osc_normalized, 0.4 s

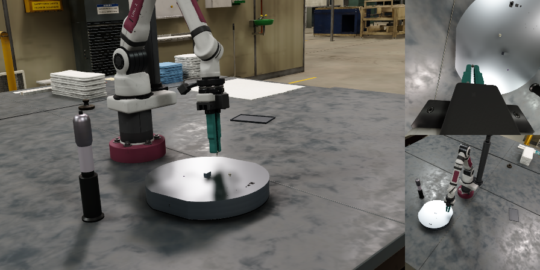R 340 12 88, 13 -8 -99, 22 -97 11, 6. Camera 1169 -741 435, -73 63 -27, 66 75 -5

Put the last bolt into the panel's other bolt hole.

[0.065, -0.482, 0.023, 0.133, -0.014, -0.545, 0.91]
